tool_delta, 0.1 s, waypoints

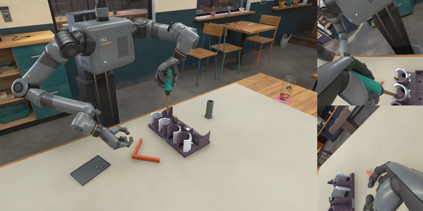R -136 627 779, 79 26 55, 38 50 -78, 6, tips 17 31 108, 25 62 109, 6 43 75, -13 40 66. L 39 426 906, 9 99 -10, 98 -11 -14, 28, tips 17 -26 123, 26 -71 124, 6 -69 124, -14 -43 56. Base. Camera 731, -1 51 86, 100 1 0

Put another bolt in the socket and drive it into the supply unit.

R488501477484495503499t500500500i500500500m500500500r500500500 L520515511500500497485t503474491i501514497m499512496r500501501 B500500500
